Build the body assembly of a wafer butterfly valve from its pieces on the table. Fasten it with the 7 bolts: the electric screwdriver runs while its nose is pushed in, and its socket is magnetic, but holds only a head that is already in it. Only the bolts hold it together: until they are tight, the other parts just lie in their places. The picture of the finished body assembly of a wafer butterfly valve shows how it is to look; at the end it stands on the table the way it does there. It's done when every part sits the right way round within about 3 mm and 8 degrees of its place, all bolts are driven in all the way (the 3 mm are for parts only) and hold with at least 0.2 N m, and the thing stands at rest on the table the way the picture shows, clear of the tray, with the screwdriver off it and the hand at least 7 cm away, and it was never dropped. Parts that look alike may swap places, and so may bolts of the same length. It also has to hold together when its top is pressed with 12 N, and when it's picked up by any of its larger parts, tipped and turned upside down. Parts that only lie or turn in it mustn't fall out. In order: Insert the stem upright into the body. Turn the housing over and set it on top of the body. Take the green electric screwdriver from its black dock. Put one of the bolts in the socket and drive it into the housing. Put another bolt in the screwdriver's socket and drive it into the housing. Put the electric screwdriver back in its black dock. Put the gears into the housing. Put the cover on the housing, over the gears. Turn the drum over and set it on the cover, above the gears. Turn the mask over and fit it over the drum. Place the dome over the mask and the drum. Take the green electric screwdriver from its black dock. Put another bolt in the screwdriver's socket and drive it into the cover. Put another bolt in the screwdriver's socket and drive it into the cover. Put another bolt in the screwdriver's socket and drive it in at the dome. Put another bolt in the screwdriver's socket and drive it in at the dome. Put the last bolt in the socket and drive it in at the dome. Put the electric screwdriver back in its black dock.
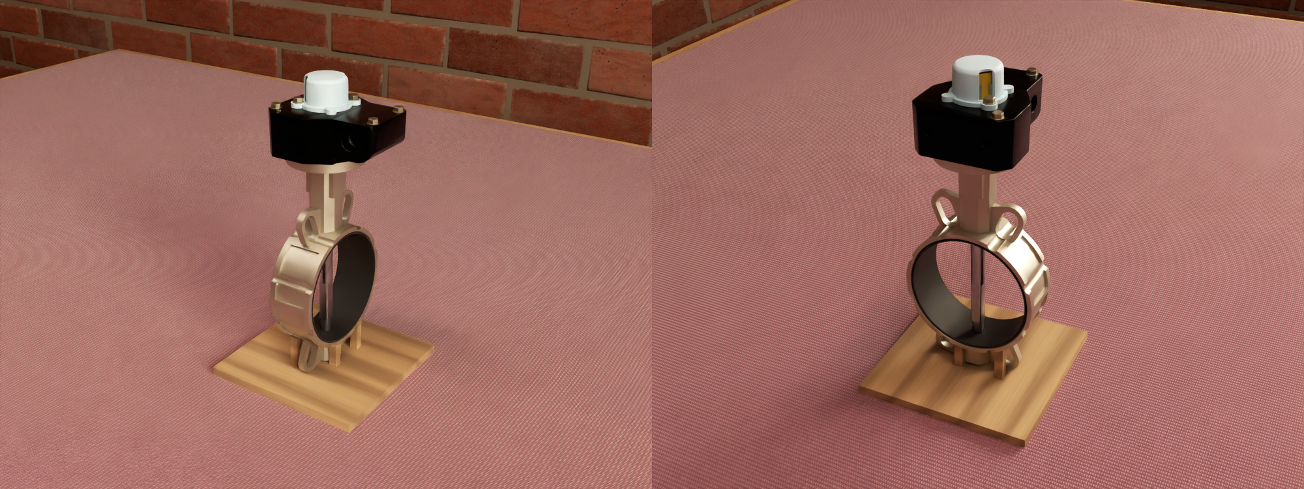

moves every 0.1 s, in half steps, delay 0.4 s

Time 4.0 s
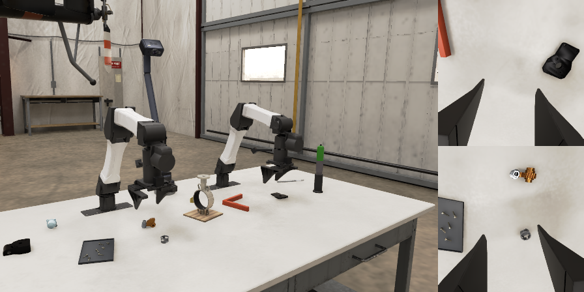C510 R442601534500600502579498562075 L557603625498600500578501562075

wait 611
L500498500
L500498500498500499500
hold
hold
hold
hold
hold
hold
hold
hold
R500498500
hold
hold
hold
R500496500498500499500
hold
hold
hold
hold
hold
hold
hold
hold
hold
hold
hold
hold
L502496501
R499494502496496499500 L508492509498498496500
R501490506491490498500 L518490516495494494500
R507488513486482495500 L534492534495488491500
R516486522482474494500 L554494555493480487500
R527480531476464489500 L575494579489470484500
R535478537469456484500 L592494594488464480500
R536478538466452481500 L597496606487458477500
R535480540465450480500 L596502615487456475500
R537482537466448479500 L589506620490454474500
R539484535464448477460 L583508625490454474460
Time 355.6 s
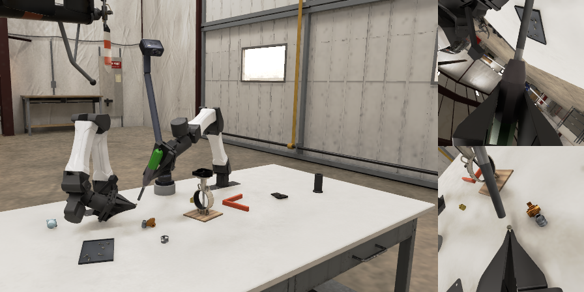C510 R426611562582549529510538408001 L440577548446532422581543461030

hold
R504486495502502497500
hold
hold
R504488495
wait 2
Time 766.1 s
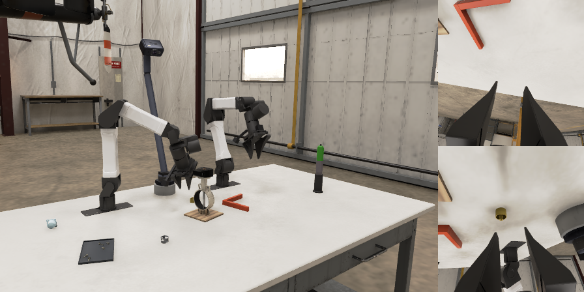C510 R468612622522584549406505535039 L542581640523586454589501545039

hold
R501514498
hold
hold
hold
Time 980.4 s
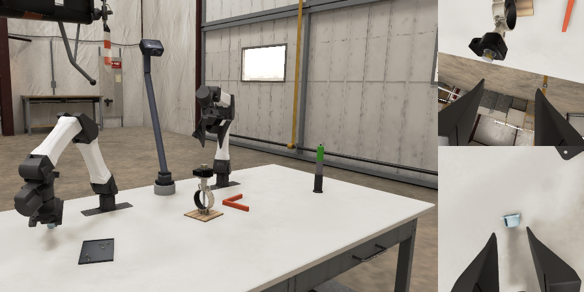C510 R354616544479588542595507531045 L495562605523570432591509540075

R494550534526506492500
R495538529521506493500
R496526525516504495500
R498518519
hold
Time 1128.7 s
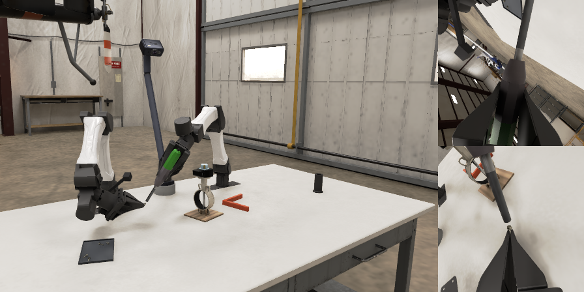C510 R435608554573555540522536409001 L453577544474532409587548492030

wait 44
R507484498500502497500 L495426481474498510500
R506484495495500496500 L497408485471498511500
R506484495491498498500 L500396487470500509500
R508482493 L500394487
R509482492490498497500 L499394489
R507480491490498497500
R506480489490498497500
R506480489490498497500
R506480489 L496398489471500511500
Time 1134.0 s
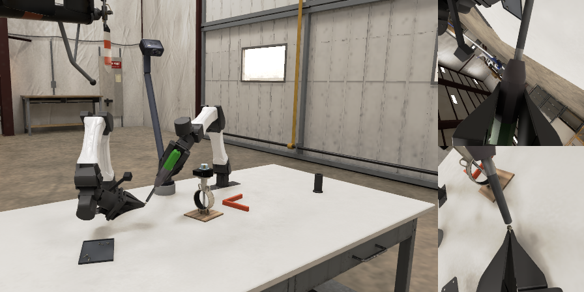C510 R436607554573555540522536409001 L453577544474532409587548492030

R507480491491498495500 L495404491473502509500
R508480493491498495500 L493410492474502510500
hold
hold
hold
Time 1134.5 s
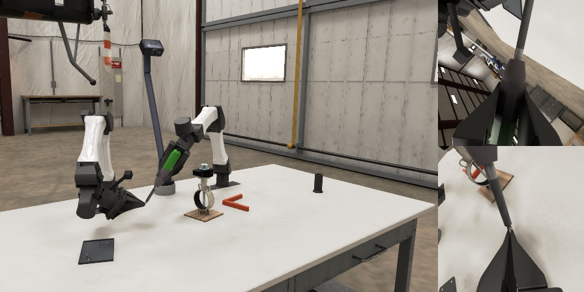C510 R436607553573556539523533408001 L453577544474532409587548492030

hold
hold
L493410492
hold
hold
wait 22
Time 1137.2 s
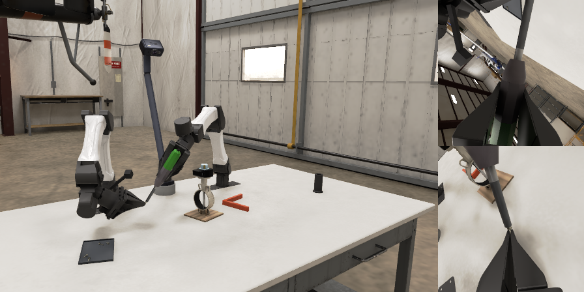C510 R436606553573556538523532408001 L453577544474532409587549492030

hold
hold
hold
hold
hold
hold
hold
hold
hold
hold
hold
hold
R504488501497500498500 L493412492
R505494506500500497500
R504494508
R504492508501498498500
R503492510
hold
hold
hold
hold
hold
hold
hold
hold
hold
hold
hold
hold
hold
hold
hold
hold
hold
hold
hold
hold
hold
hold
hold
hold
hold
hold
hold
hold
hold
hold
hold
hold
R504492508
hold
hold
hold
hold
hold
hold
hold
hold
hold
hold
hold
hold
R504496508502500497500 L492408491
R502500507504500498500 L490406490
R504500508 L490406490473502512500
R505498509504498498500
hold
R505496509
hold
hold
hold
hold
hold
hold
hold
hold
hold
hold
hold
hold
hold
hold
hold
hold
hold
hold
hold
hold
hold
hold
hold
hold
hold
hold
hold
hold
hold
hold
hold
hold
hold
hold
hold
hold
hold
hold
hold
hold
hold
hold
L493408489
R502496501502500497500 L495416491477502510500
R496496495501502498500 L495426494479502507500
R496496492 L495428494
R496494492500504497500 L495428494482502506500
R501494493 L495428494
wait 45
R503488492499504494500 L491440495485504506500
R512474491503506487500 L481466505494508505500
R520458488503510480500 L469500514505514504500
R526442482504512472500 L458538531517518501500
R531428476504516465500 L451572543530522498500
R533418470504520460500 L446600557538524497500
R536410467506522456500 L444616565545526494500
L443618567545526494500
R533416467504520460500 L447608562542526495500
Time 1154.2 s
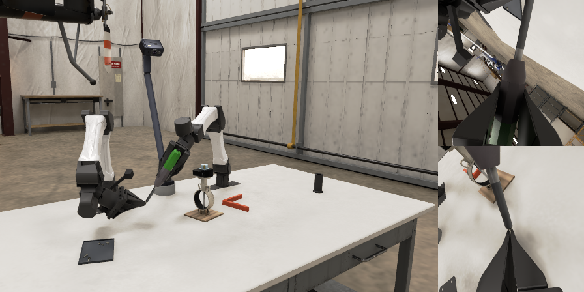C510 R436606554573556539524533409001 L452577545473533410587549492030

R529426469503518464500 L454586553534522496500
R524438473502516468500 L461560543524520498500
R520450478500514474500 L469534529516516499500
R515462481499510482500 L476504517504512501500
R510478487499506489500 L489464504492506504500
R505488491498504493500 L495438496482504506500
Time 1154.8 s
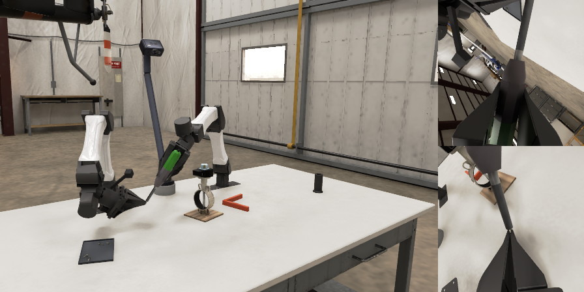C510 R437605554574554540524534409001 L451578545472534410587549492030

R503490492499504494500 L495434496481504505500
hold
hold
hold
L491436498482504506500
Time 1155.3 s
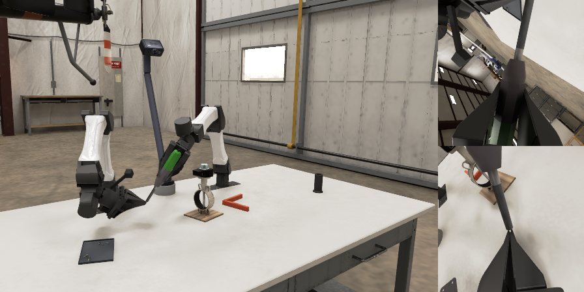C510 R437605554574555539523533409000 L452577545473533410587549492030

hold
hold
hold
hold
hold
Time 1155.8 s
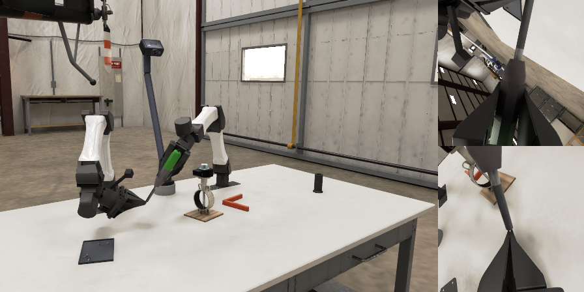C510 R436605554574555539523533409000 L452577544473533410587549492030

hold
hold
hold
hold
hold
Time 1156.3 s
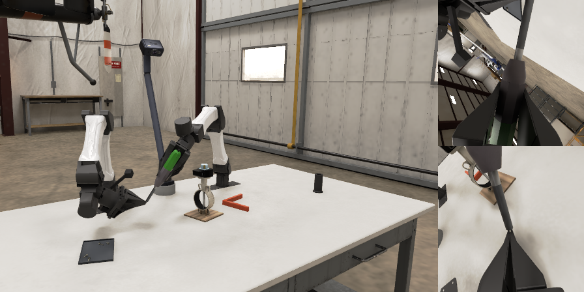C510 R436605554574555539523533409000 L452577544473533410587549492030

hold
hold
hold
hold
hold
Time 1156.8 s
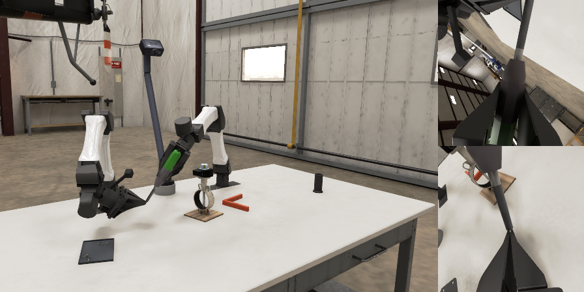C510 R436605554574555539523534409001 L452577544473533410587549492030

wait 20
R504492495499502494500 L495428496479502507500
R502496497500502497500 L499410492474500508500
R500498500501500498515 L501398488471500511500
R500498500500500500513 L501396488
hold
hold
hold
hold
hold
hold
hold
hold
hold
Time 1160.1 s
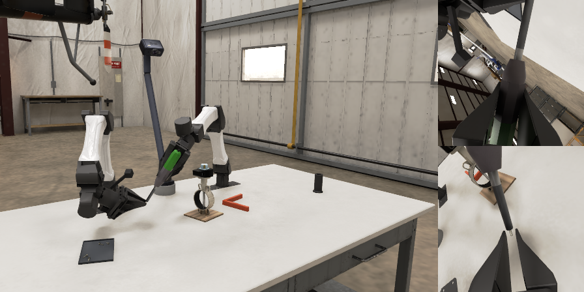C510 R436605554574555539523534409014 L453577544473533409587549493030

hold
hold
hold
hold
hold
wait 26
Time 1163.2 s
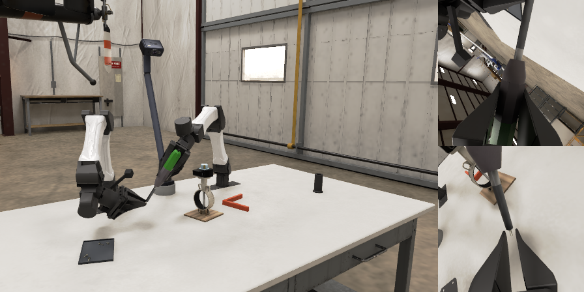C510 R436605554574555539523534409014 L453577544473533409587549493030

hold
hold
hold
hold
hold
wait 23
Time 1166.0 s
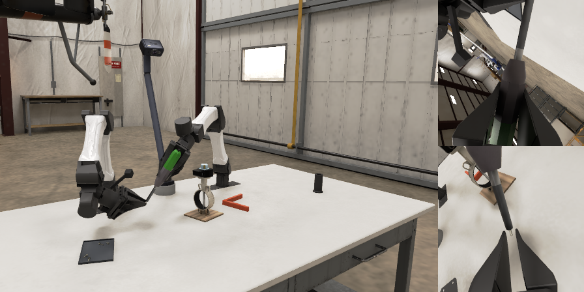C510 R436605554574555539523534409014 L453577544473533409587549493030

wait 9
R498498499 L498390493470502509500
R494500498502500501500 L504362498465502509500
R488498496502498501500 L512334504462504506500
R479492491 L520310513460506502500
R473484486497494500500 L533284523458508495500
R475476483491490498500 L548254532453510489500
R484470485484482495500 L561238542448512482500
R505464494477476487500 L571254558450514474500
R521464499470470479500 L578282576453516466500
R532470505464466477500 L584310591455518460500
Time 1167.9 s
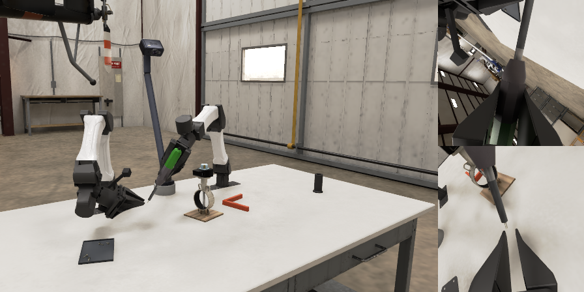C510 R435604552574555538523533408014 L455574546473535410588546491030

R539474508461462475500 L587334600457518454500
R544474506458462472500 L589354607458520452500
R542474502458462470526 L588376609460518451500
R542474502458464470500 L576390597458518452500
R540474501459464468500 L560404582456516458500
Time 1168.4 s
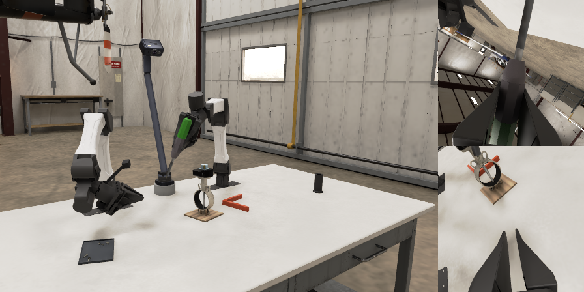C510 R436599551573556540537517409014 L467550554473527408594529481030

R542474502459462468500 L541424562460514467500
R542474502459462468500 L524438541464512477500
R543474503460462467500 L510444523
R544474506462462468500 L504440508
R541474509463464466500
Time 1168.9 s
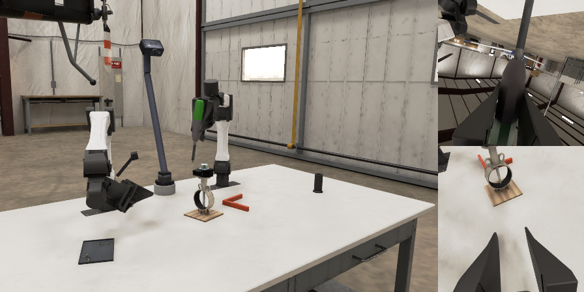C510 R442595553571556543556492418040 L482539570472523407596502472030

R543476510463464466500
R541476512466464466500 L502408501
R542476515464462465500 L502408501
R543476516465462463500
R544474519465462463500
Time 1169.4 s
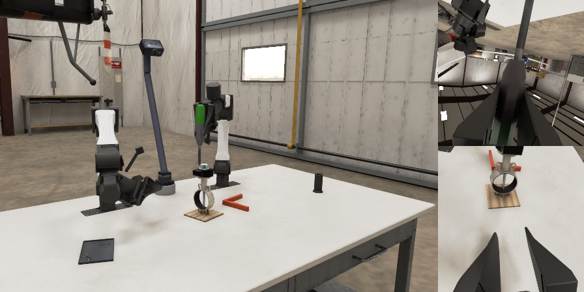C510 R449592554569556545569466436040 L484544574471526408595495468030

R544476522465462463500
R544476522468462463500
R544478522468462463500
R542478520468462463500
R543478523469462461500
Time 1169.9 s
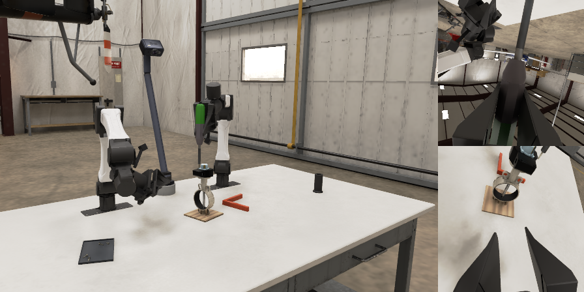C510 R455588557568554549573444461040 L484544574470525408595494468030

R542476525469462461500
R540476526471462459500
R541478529472462461500
R539478531472464461500
R538480529474464462500
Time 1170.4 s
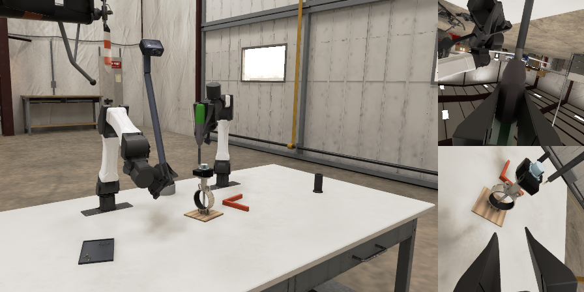C510 R462585562567552553567426489040 L484544574470525408595494468030

R535482527477468464500
R531484522480472467500
R525488514487478475500
R518492509492484481500
hold
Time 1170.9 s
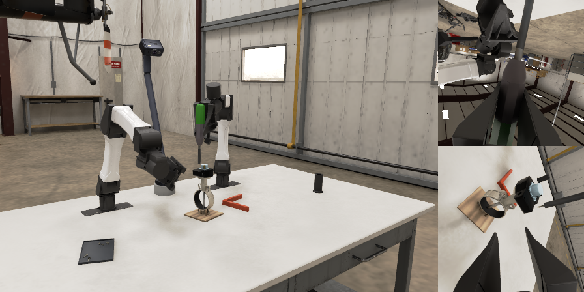C510 R468582567565549558551415515040 L484544574470525408595494468030

hold
R509496502
hold
hold
hold
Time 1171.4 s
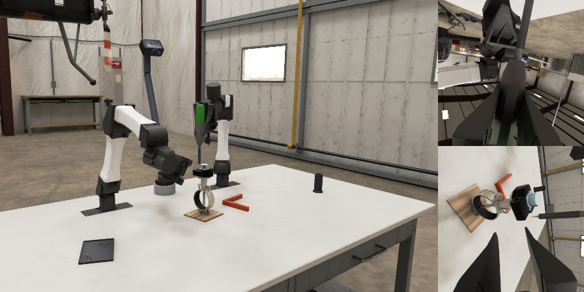C510 R471580569564548561539412528040 L484544574470525408595494468030

hold
hold
hold
hold
hold
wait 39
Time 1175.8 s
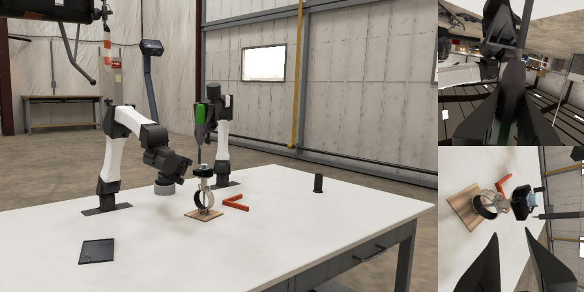C510 R471580569564548561539412528040 L484544574470525408595494468030

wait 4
L501426498472502501500
L502452491480500502500
L501470486485500503500
L501476483486500502500
L502482481488500503500
L503484480489500501500
L502486478489500501500
L498484480489500501500
L497484485
L497482485488500503500
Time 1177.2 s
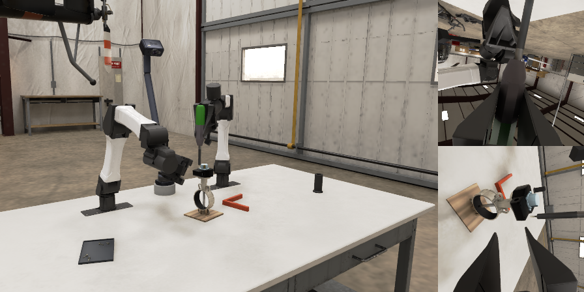C510 R471580569564548561539412528040 L484545574471526408595494468030

L497480485
L497478485488500503500
hold
hold
hold
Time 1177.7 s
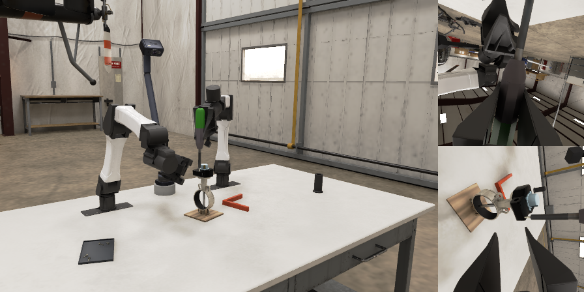C510 R471580569564548561539412528040 L483548573471528409595495468030

hold
hold
hold
hold
hold
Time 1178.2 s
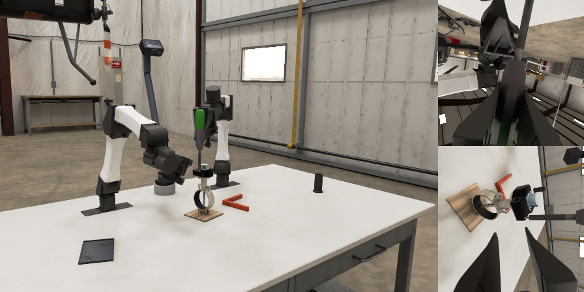C510 R471580569564548561539412528040 L483549573471529409595495468030

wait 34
L500460487483500502500
L501448486479500504500
L501446486
L502446484
L501448483
L501450483480500502500
L498458483483500502500
L497470485486502502500
L494474485
hold
hold
hold
hold
hold
